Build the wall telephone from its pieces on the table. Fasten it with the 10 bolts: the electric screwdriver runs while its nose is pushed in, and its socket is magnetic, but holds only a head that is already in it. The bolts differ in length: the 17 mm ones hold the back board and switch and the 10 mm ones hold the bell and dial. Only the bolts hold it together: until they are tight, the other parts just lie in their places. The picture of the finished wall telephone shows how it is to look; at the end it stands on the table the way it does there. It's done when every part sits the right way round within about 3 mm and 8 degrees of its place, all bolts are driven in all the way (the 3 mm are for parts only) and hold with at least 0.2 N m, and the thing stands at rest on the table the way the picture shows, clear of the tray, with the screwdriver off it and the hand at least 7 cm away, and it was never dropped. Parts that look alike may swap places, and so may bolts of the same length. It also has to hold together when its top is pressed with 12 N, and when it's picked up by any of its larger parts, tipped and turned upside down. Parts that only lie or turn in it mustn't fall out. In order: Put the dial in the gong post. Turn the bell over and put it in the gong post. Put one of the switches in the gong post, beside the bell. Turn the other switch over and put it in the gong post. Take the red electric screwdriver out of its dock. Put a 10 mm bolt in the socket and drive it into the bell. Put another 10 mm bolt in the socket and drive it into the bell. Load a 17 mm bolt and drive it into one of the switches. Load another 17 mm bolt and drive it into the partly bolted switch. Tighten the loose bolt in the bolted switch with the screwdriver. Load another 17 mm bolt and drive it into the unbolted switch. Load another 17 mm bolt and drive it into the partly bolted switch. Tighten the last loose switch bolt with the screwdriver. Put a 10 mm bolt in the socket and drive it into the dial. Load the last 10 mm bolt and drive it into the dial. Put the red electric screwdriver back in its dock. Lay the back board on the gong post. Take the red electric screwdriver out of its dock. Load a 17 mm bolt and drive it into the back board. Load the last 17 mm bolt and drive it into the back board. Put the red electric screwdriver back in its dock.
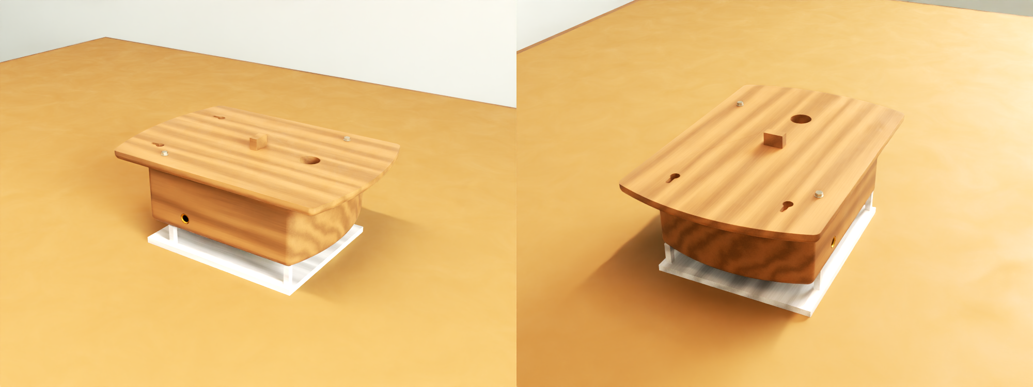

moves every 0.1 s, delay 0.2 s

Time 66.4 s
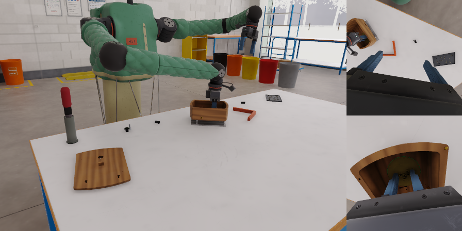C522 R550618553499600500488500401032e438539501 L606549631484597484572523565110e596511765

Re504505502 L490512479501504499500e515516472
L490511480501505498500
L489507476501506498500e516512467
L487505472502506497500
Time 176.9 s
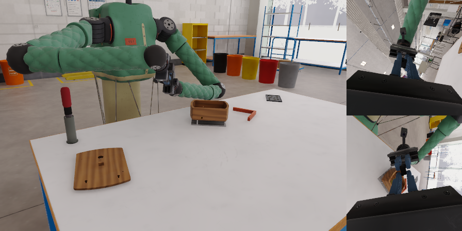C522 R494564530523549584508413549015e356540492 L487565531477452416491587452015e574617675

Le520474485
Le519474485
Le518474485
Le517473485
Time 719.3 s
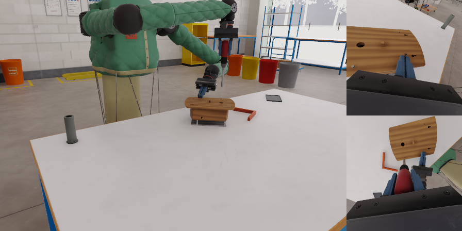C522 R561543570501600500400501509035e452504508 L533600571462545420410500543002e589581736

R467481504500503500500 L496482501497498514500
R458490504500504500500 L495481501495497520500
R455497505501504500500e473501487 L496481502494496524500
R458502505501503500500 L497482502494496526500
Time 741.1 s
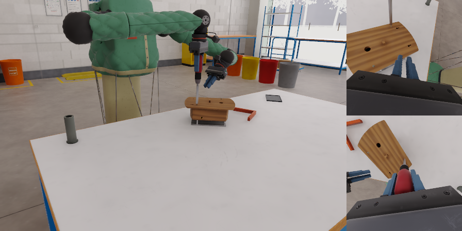C522 R527560539500600501455500411035e411513491 L542589581445563446430500571012e599565733

hold
hold
hold
hold
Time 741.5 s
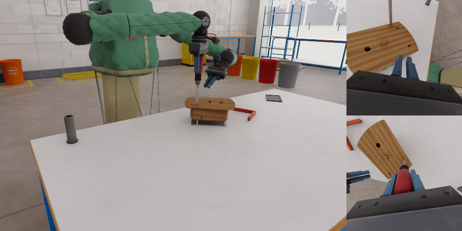C522 R526561539500600501455501411035e411513491 L542589581445563446430500571012e599565733

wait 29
L499499499
R499499501 L500501495
R499500501 L501504489500500500488
R499502500 L503508483
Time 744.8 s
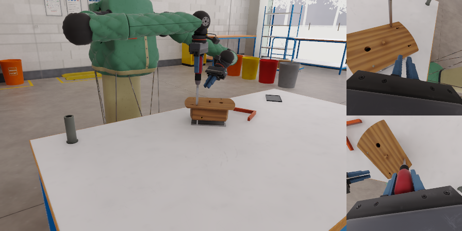C522 R526561539500600501455501411035e411513491 L542589580445563446430500571012e599566732

R499503500 L503512481
L503516482
R498502501 L502516487
L501515493
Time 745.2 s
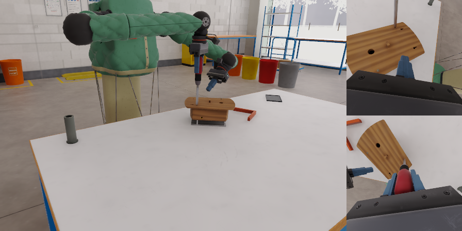C522 R527561539500600501455500411035e411513491 L544593574444563446430500571000e598572726

L500511498
L499507500
L499504500
hold
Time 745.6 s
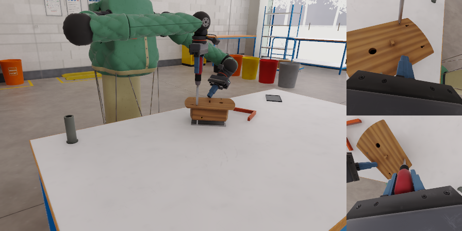C522 R527561539500600500455500411035e411513491 L545600570444563446430500571000e596576723

R499502500 L498502500
hold
hold
hold
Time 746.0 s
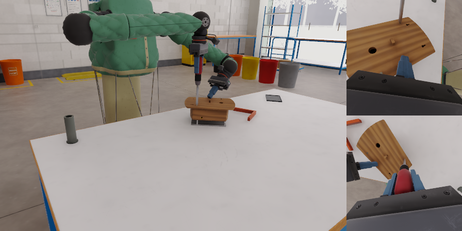C522 R527562539500600500455500411035e411514491 L545601570444563445430500571000e596576723

hold
hold
R498502500
L498502501501500499500
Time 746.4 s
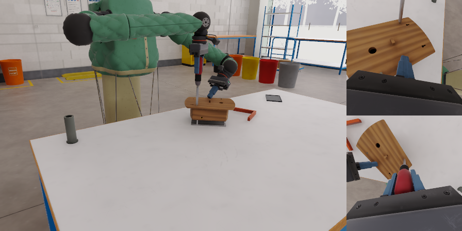C522 R527562539500600500455500411035e411514491 L545601570444562445430500571000e596576723

hold
hold
hold
hold
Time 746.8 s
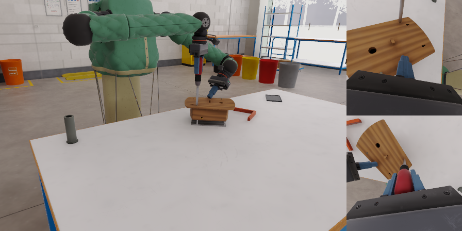C522 R527562539500600501455501411035e411514491 L545601570445563445430500571000e596576723

hold
hold
R499502501
hold
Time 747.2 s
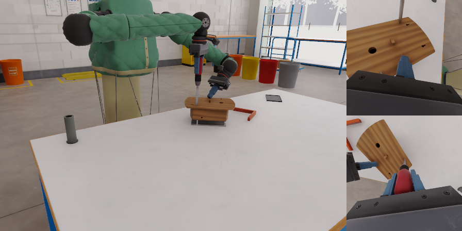C522 R527562539500600501455500411035e411514491 L545601570445563445430500571000e596576723

hold
hold
hold
R498502500
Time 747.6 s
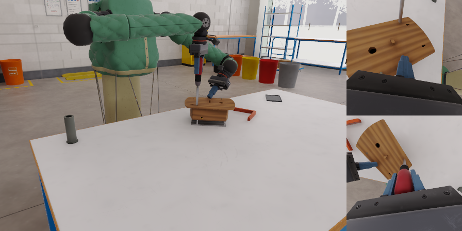C522 R527562539500600500455500411035e411514491 L545601570445563445430500571000e596576723

hold
hold
hold
hold
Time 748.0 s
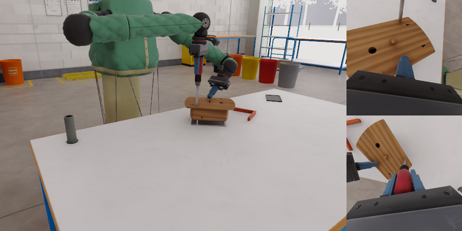C522 R527562539500600501455500411035e411514491 L545601570445563445430500571000e596576723

hold
hold
R499502501
hold
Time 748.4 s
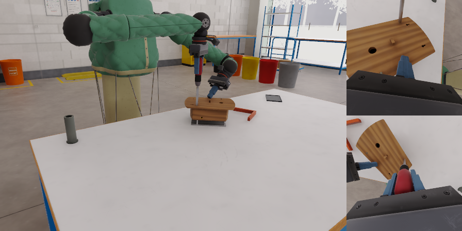C522 R527562539500600501455500411035e411514491 L545601570445563445430500571000e596576723

hold
hold
R498502500
hold
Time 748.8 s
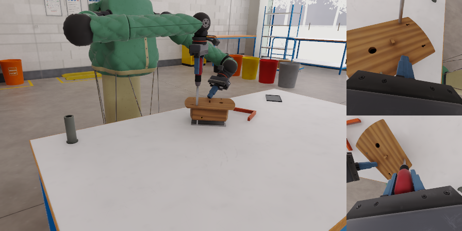C522 R527562539500600500455500411035e411514491 L545601570445563445430500571000e596576723

hold
hold
hold
hold
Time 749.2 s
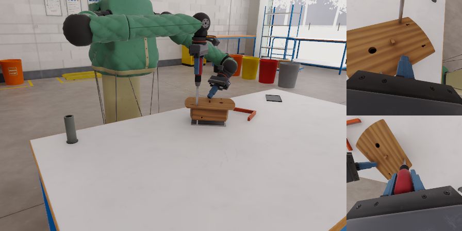C522 R527563539500600501455500411035e411514491 L545601570445563445430500571000e596576723

hold
hold
hold
R498502501
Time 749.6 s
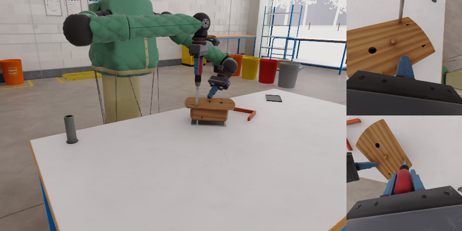C522 R527563539500600501455500411035e411514491 L545601570445563445430500571000e596576723

hold
hold
hold
hold
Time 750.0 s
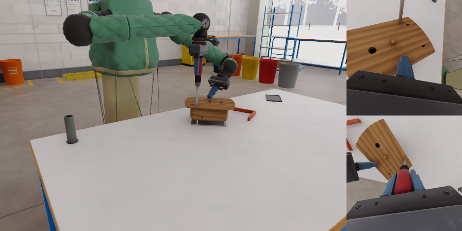C522 R527563539500600500455500411035e411514491 L545601570445563445430500571000e596576723

hold
hold
hold
R499502500
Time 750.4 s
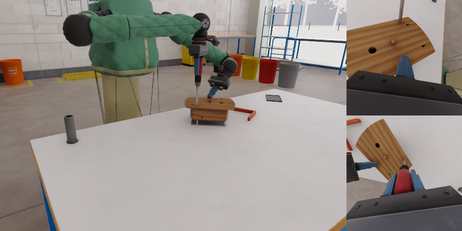C522 R527563539500600500455500411035e411514491 L545601570445563445430500571000e596576723

hold
hold
hold
hold
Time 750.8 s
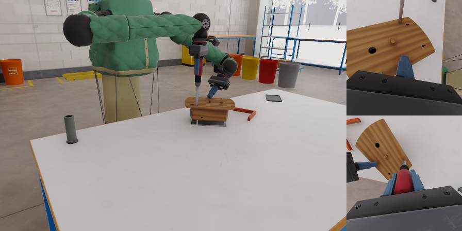C522 R527563539500600500455500410035e411515491 L545601570445563445430500571000e596576723

hold
hold
hold
hold
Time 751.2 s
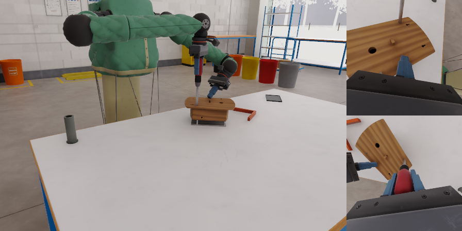C522 R527563539500600501455500411035e411515491 L545601570445563445430500571000e596576723

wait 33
R499499501
R498494500
R496487500
R493478498
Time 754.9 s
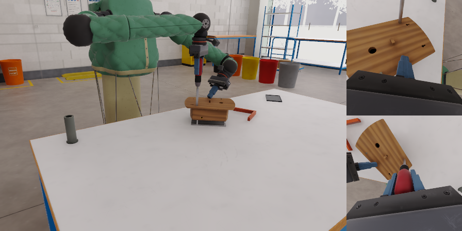C522 R527563539500600500455500411035e411514491 L545601570445563445430500571000e596576723

R484474495
R474479493
R464485489500501500500 L498499501
R455491484500502500500e457497495 L500495501501500499540
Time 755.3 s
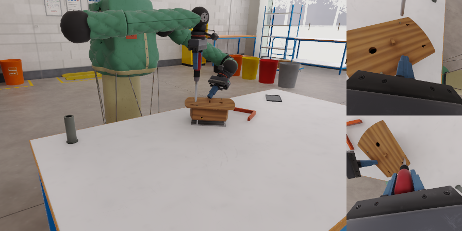C522 R524556537500600501455500411035e408511490 L545601570445563445430500571000e596576723

R451495483 L506490503503500497540
R450496484500502500500 L515486507505500495540
R451497485500503500500 L526487512508500491540
R452496485500503501500 L537489516511500488520
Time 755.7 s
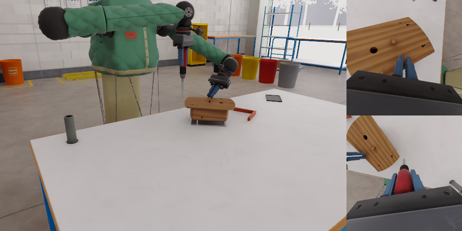C522 R506552531500600500453500412035e388509488 L547599570446565447430500571019e597574723

R451497484500503501500 L545491519513500486500
R451497483500503500500e448500508 L550493521514500485500
R450497483501504500500 L552493522515500484500e511481493
R450497484500505500500e450501512 L550492522515500484500
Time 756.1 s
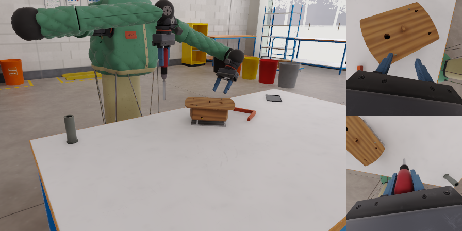C522 R485551524500600500449500414035e365510489 L562594577458580458430500571060e602562724

R451499484500505500500 L550493522515500484500
R452494483500505500500 L553490522515500484500
R451496483500505501500 L548493521514500485500
R452496483500505501500e454499521 L541493517512500487500
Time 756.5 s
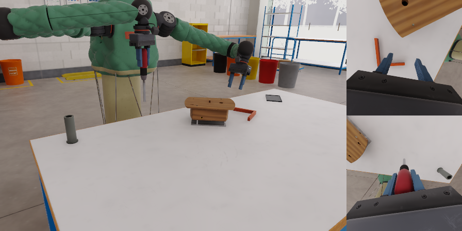C522 R463551516501600501443501417035e340510494 L585591587478595478430500571060e606553724

R450496483500506500500 L532494514510500490500e504496489
R451497484500507500500e455499525 L519496509506500493500
R450498484500507500500 L509499505503500496500e502508491
R450494483500507500500e458497529 L505496501501500498500
